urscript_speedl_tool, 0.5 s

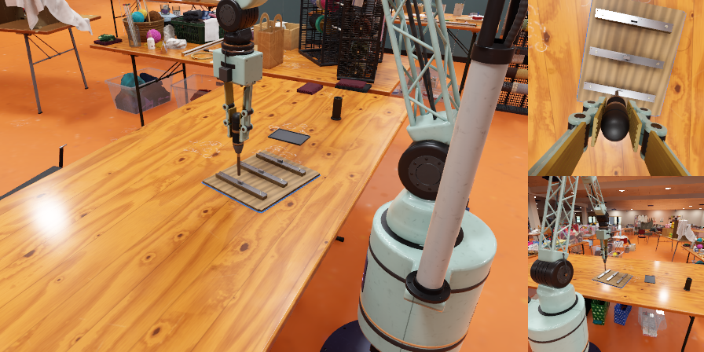R -73 522 1172, -2 100 2, 78 3 -62, 35. Base. Camera 728, 0 50 87, 100 -1 0

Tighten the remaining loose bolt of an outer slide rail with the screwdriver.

speedl(in_tool([-0.012, 0.165, 0.000, 0.00, 0.00, 0.00]), a=5)
rq_move(255)
set_base([0.000, 0.000, 0.000])
